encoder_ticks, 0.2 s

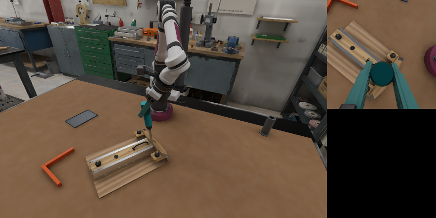R joints -30 21 98 -53 98 -84, 326 77 241, -7 -50 -86, -100 -1 9, 34. Camera 785 337 599, -78 -30 -55, -39 92 4
1704,2286,3163,1439,3159,1096,34

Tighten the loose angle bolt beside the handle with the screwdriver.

1643,2276,3187,1405,3175,1178,25
